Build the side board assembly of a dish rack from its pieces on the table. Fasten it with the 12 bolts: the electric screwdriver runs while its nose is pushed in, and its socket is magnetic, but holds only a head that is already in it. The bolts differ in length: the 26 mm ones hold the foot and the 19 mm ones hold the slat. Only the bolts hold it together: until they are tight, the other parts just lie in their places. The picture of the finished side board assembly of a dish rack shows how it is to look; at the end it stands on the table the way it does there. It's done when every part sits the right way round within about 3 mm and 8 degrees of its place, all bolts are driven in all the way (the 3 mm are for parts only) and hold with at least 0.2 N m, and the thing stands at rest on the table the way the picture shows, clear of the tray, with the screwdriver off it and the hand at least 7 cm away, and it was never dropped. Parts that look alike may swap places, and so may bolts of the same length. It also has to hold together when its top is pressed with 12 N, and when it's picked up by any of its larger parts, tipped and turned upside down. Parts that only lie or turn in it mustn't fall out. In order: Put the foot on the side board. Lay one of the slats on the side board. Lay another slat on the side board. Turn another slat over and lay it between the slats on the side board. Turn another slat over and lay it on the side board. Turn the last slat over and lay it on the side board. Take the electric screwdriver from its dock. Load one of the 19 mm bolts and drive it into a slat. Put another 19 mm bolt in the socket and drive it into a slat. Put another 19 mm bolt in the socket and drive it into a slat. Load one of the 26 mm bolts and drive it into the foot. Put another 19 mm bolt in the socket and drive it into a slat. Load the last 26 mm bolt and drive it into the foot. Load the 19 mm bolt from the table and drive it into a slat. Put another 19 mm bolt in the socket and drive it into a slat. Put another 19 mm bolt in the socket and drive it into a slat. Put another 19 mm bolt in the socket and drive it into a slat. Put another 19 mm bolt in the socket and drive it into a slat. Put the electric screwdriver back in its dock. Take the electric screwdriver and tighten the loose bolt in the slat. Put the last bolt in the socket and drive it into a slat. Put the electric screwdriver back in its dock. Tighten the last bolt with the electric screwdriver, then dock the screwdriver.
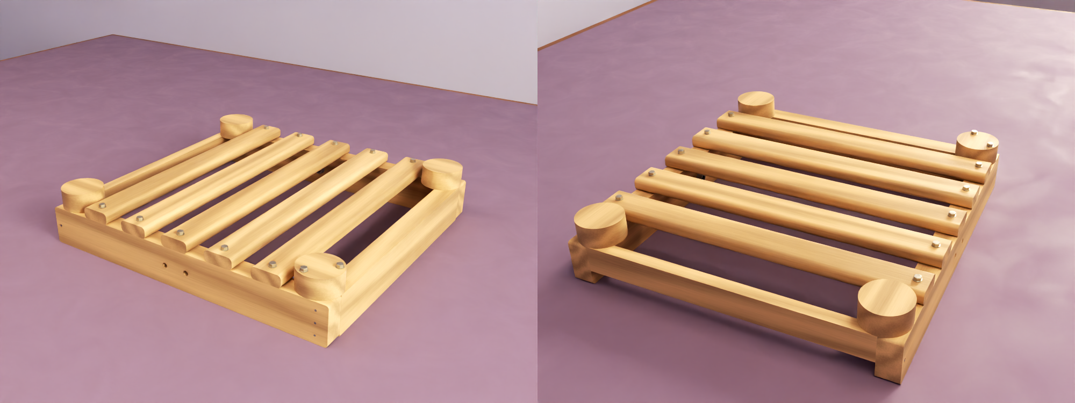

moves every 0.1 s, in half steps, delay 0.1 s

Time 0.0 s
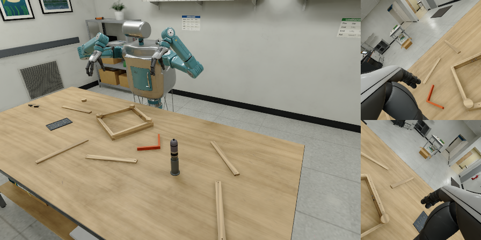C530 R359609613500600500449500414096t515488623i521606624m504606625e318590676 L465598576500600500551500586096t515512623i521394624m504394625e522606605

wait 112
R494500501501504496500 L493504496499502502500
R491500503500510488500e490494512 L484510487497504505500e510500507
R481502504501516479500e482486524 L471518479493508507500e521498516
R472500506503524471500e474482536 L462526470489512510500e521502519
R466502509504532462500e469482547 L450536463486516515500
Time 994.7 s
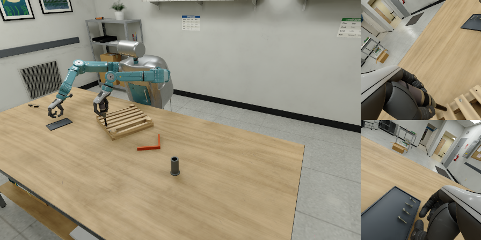C530 R277686594509596475427489432001t518536606i518559608m507544574e293622693 L379654551509600503571491570025t519473623i523433624m506434624e462611587

hold
L501524498t500467486i499515495m500513494
hold
L501524498
hold
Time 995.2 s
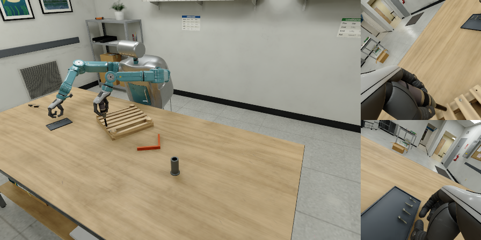C530 R278686594509596475427489432001t518536606i518559608m507544574e293622693 L379654551509600503571491570025t519473623i524433624m506433624e462611587

L501524498
hold
hold
L501524498
hold
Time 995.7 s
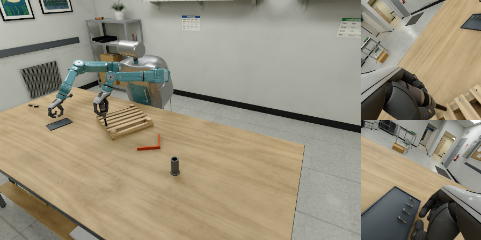C530 R277686594509596475427489432001t518536606i518559608m507544574e293622693 L379654551509600503571491570025t519473623i524433624m506433624e462611587

hold
hold
L499524497
hold
L501524498
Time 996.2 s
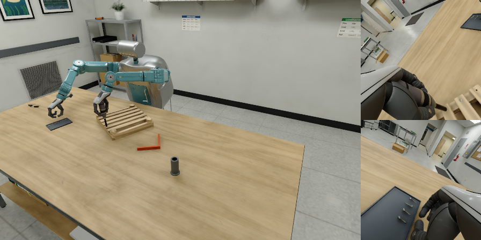C530 R278685594509596475427489432001t518536606i518559608m507544574e293622693 L379655551509600503571491570025t519473623i524433624m506434624e461611587

hold
Lt499467486
hold
hold
hold
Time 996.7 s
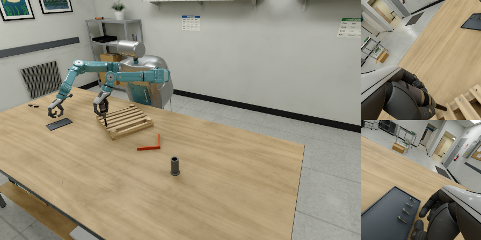C530 R277685594509596475427489432001t518536606i518559608m507544574e293622693 L379655551509600503571491570025t520473623i524433624m506433624e461611587

hold
hold
hold
L499524497500492500500e500498500
L499524497500482500500
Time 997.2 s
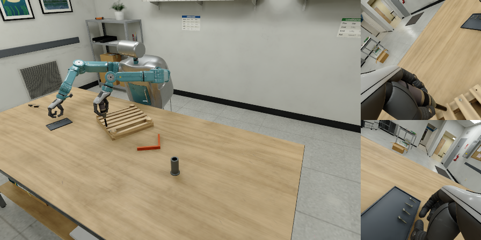C530 R278685594509596475427489432001t518536606i518559608m507544574e293622693 L379655551509600503571491570025t520473623i524433624m506434624e462611587

L499512497501480498500
L501498498501482498500
L500492500500494500500
L502492501500506500500
L500492500
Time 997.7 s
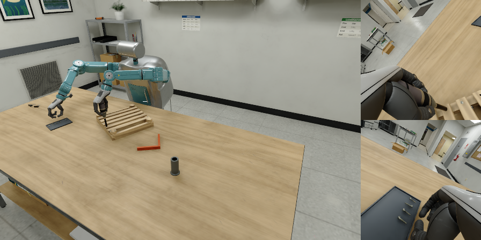C530 R277686594509596475427489432001t518536606i518559608m507544574e293622693 L379653551509599505562490578025t519473623i524433624m506433624e460608588

L500486500499498502500t500468486
hold
hold
L500500500
hold
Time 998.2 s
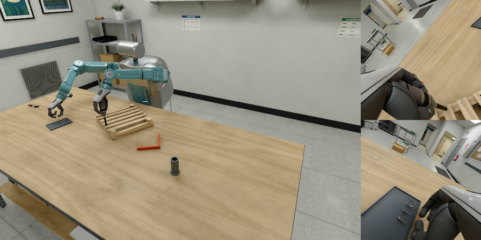C530 R277686593509596475427489432001t518536606i518559608m507544574e293622693 L379652551509600504562491578025t519473623i524433624m506433624e461608588

hold
hold
hold
hold
hold
hold
hold
hold
hold
hold
hold
hold
hold
hold
hold
hold
hold
hold
hold
hold
hold
hold
hold
hold
hold
hold
hold
hold
hold
Li497516495
hold
hold
hold
hold
hold
hold
hold
hold
Lt500468487
hold
hold
hold
hold
hold
hold
hold
hold
hold
hold
hold
hold
hold
hold
hold
hold
hold
hold
Lm500515493
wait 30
Lt499469487
hold
hold
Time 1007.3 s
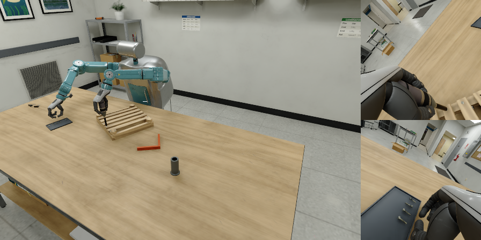C530 R277686593509596475427490432001t518536606i518559608m507544574e293622693 L379652551509600504562491578025t519473623i524432624m506433624e461608588

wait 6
R503500499
R509504494500502500500 Lt500469487
R513510487500504500500
R517516485500504500500
R517518485500504500500
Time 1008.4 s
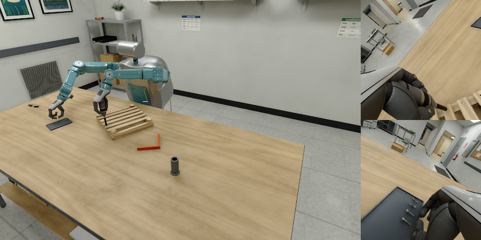C530 R279687592509596475426490433001t518536606i518559608m507544574e293622691 L379652551509600504562491578025t519473623i524432624m506433624e461608588

R512520489500506500500
R507518493
R502516497
R501512498
R500510500
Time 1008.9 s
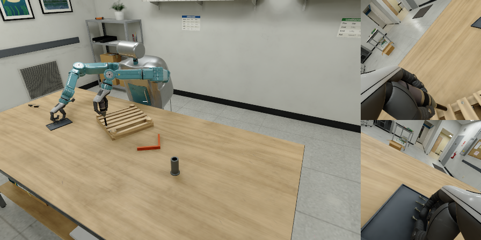C530 R281692589508596475424490436001t518536606i518559608m507544574e295625687 L379652551509600504562491578025t519473623i524432624m506433624e461608588

R500508500
hold
R500506500t500499501
hold
Rt500499502
hold
hold
Rt500499502
hold
hold
hold
Rt500498502
hold
hold
hold
Rt499498502
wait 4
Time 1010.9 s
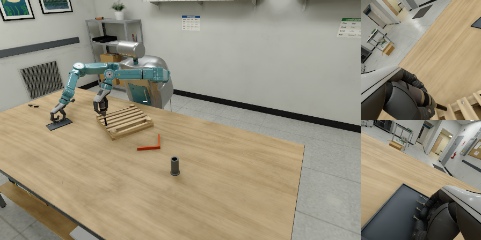C530 R282692589508596475424489436001t518535606i518559608m507544574e295626687 L379652551509600504562491578025t519473623i524432624m506433624e461608588

Rt500498502
hold
hold
hold
Rt500497502
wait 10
Li498515495
hold
hold
hold
hold
Rt500498501
hold
hold
hold
hold
Rt500498501
R502506501
Rt500503501i501495500
Ri500495500
Rt500503501i500495500
Ri501496500
Rt500501501
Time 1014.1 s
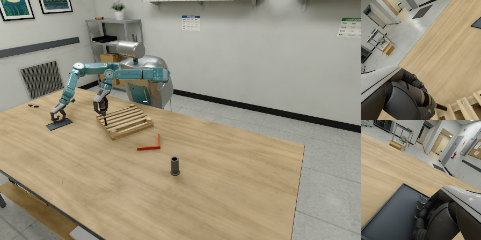C530 R282693589508596475424490436000t518539606i519554608m507544574e295626687 L379652551509600504562491578025t519473623i524432624m506433624e461608588

Rt499503501i500498500
Rt500501501i499500500
Rt500500499i500498498
Rt500502498i501495497m500500497
Rt500503498
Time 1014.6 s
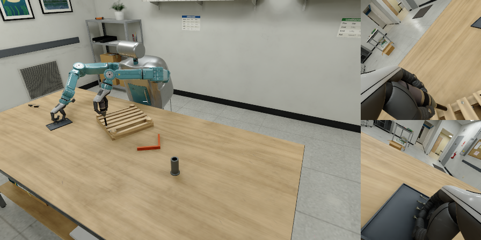C530 R282693589508596475424489436000t518539606i519552608m507544574e295626687 L379652551509600504562491578025t519473623i524432624m506433624e461608588

R499504502m500500497
Rm500500497
Rm500500497
R499506502m500500497
Rm500500497
Rm500500497
R499504502m500500497
R499498502m500500497
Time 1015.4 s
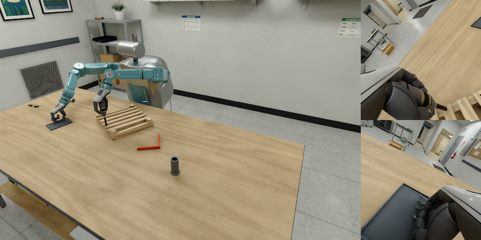C530 R282693589508596475424489436000t518539606i519552608m507544566e295626687 L379652551509600504562491578025t519473623i524432624m506433624e461608588

R499492502
R502484501m500501498
R502478501e503484502
R500476500
R500480500t500504498 Lt501469488
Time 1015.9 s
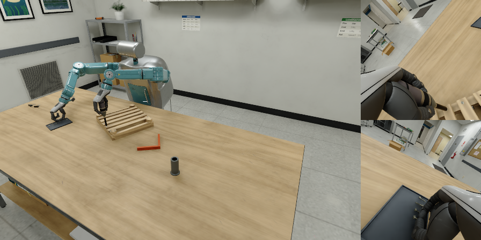C530 R282690589508596475424490436000t518539606i519552608m507545563e295624688 L379652551509600504562491578025t519473623i524432624m506433624e461607588

hold
hold
Lm499515492
hold
hold
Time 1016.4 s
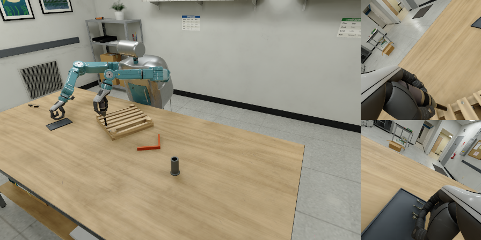C530 R282687589508596475424490436000t518539606i519552608m507545562e295623688 L379652551509600504562491578025t519473623i524432624m505433624e461607588

Lm501515493
hold
Li498516495
R500496500 L500492500
R502494501501500498500 L500486500t500469487
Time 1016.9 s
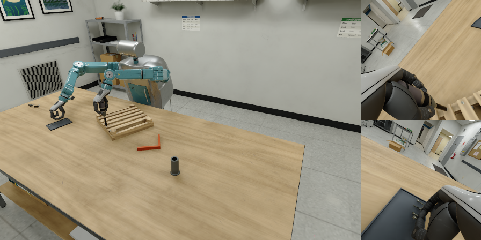C530 R282688589508596475424490436000t518539606i519552608m507545562e295623688 L379652551509600504562491578025t519473623i524432624m505433624e461607588

R503490502502498494500 L499476502
R506486506501494491500 L498466503
R511482509502490487500 L493458507503500502500
R516480513501488484500 L486454515506500506500
R517476514501486479500 L477452521507500512500
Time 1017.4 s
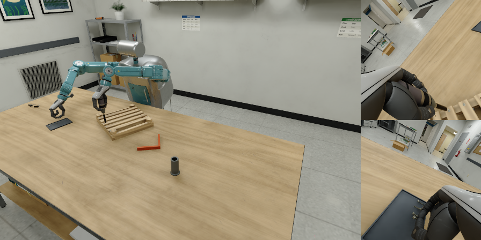C530 R284685591515596476426495433000t518539606i519552608m507545562e294622690 L379645552508600505563491577025t519473623i524433624m505433624e459605589

R522472517502484475500 L469452530509502515500
R526470522501482469500 L459460540512502522500
R530472524499480466500 L451468549514502526500
R530474524498478463500 L441478557517500528500e493500500
R531476522498478463500 L433482562518502531500
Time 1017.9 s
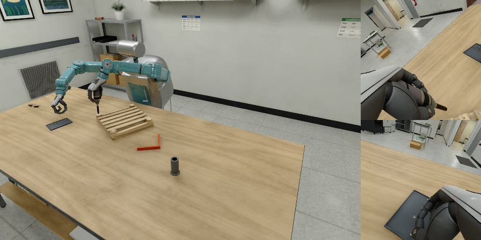C530 R291677596541589481438512422000t518539606i519552608m507545562e292623696 L369635561492599515565494576025t519473623i524433624m505433624e457603590

R532476524498478463500 L432488563518502531500
R532478524499478461500 L433496562518502531500
R532478521498478463500 L432500560517502533500e486518496
R530478520497480465500 L432502563517502533500
R528482519496482469500 L437506559516502530500
